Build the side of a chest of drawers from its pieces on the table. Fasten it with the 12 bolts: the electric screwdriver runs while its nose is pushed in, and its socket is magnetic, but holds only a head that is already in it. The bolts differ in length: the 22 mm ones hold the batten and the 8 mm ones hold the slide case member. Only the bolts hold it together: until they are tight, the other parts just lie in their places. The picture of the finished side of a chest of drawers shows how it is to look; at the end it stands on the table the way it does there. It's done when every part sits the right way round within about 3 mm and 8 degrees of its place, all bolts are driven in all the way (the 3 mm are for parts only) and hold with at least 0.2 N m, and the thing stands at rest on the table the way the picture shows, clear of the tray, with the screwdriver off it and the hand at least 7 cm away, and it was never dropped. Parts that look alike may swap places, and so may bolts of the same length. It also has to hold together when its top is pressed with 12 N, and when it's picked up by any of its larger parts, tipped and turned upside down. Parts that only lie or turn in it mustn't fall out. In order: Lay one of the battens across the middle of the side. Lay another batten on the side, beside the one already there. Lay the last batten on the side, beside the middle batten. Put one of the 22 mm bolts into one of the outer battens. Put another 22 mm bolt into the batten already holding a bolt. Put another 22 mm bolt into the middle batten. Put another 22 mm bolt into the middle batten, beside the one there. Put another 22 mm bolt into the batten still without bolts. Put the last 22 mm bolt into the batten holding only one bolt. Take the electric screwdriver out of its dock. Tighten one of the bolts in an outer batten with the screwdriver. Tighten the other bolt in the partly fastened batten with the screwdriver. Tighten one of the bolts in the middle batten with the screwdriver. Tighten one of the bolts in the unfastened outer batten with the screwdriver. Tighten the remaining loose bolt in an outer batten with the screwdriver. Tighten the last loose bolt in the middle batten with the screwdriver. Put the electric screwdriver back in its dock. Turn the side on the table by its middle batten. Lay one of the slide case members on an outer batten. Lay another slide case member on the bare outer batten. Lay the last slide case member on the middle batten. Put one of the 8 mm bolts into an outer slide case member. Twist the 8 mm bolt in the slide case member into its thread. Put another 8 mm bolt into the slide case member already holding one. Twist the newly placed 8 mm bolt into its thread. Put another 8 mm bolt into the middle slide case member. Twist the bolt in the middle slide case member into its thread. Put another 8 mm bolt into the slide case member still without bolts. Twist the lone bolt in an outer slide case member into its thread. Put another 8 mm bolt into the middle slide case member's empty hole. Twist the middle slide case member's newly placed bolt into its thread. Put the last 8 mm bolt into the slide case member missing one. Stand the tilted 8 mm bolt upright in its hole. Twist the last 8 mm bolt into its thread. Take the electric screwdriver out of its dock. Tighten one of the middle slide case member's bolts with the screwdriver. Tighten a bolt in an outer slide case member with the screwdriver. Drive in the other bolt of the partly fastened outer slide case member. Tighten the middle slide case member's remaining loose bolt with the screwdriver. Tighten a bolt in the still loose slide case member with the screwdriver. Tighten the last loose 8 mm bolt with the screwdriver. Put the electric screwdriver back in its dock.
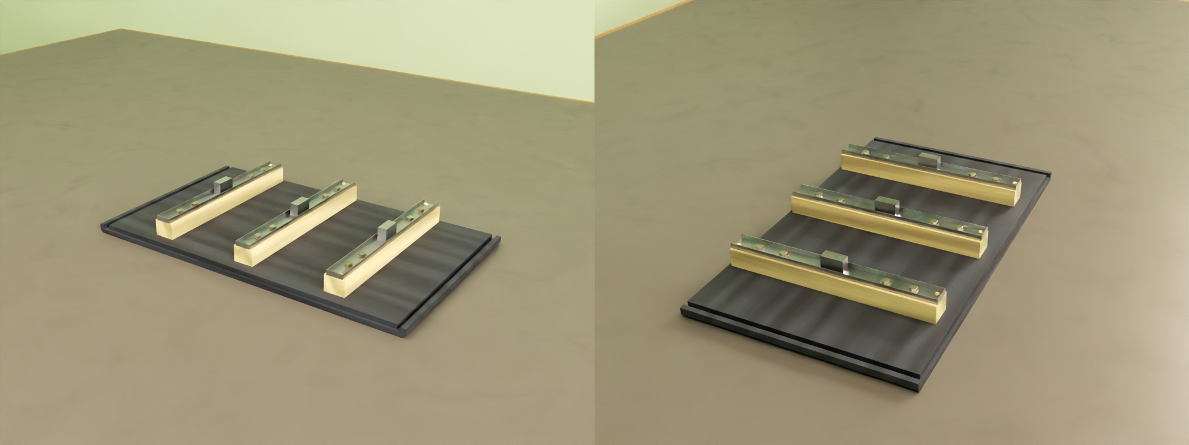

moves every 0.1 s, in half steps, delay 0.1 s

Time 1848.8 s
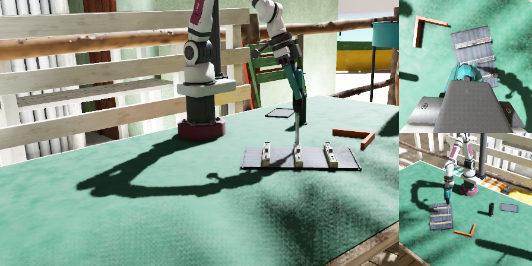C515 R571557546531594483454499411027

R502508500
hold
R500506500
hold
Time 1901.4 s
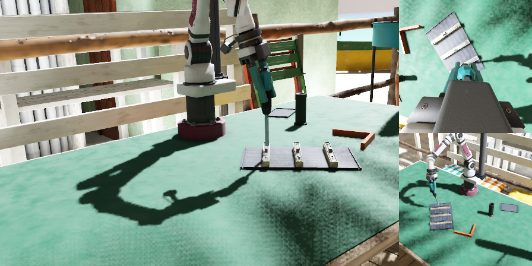C515 R545552522528595490429513431027

R500504480480510504500
R501510490490506503500
R500508496496502502500
hold
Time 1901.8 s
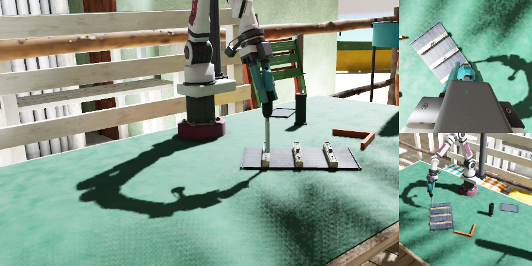C515 R545553517523593472423500436027

hold
hold
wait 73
R498504502
R494508505
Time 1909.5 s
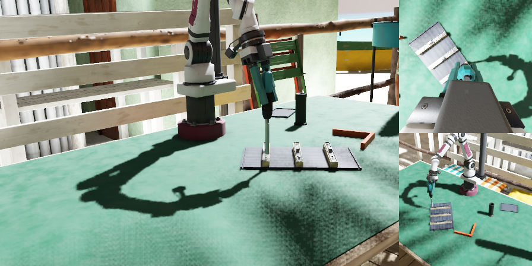C515 R545554517522593472423499436027

R494510503
R496508500
R498508500
R500508502
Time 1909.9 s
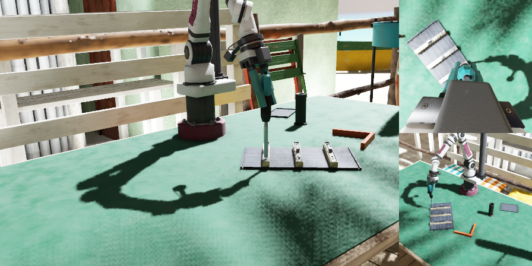C515 R544556517522593472423499436027

R500508502
hold
hold
hold
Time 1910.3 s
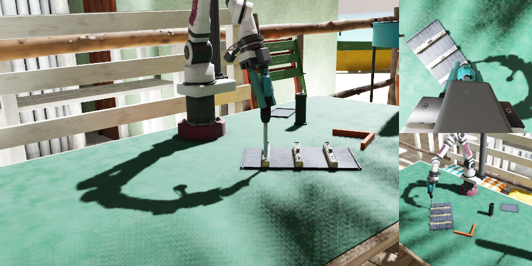C515 R544556517522593472423499436027

hold
hold
hold
hold
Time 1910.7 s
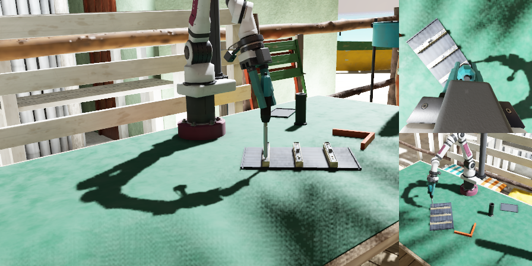C515 R544556517522594473423499436027

hold
hold
hold
hold
